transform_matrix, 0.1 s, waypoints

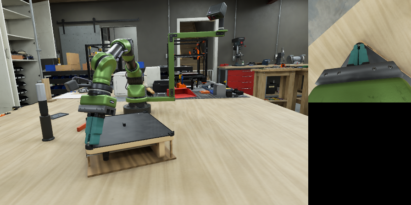R 653 -43 99, 37 -12 -92, -41 -91 -4, 6. Camera 1141 149 301, -98 -4 -20, -3 100 -3
matrix: 0.834 -0.413 0.367 0.653 -0.396 -0.910 -0.123 -0.043 0.384 -0.043 -0.922 0.099; gripper: 0.006

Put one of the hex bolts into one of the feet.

matrix: 0.831 -0.412 0.375 0.653 -0.395 -0.910 -0.125 -0.043 0.392 -0.044 -0.919 0.099; gripper: 0.014
